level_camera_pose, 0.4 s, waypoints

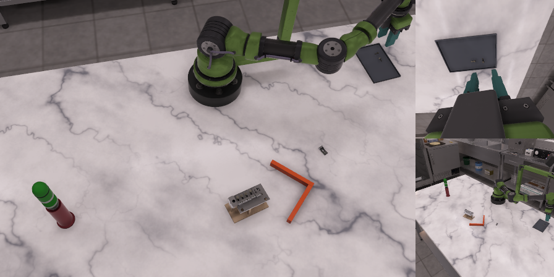R 572 1022 970, 11 99 5, -36 -1 93, 32. Camera 1096, 0 86 50, 100 0 0
R643755492511599505464499593032

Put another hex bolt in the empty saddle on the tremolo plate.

R643763492510599505464499593026
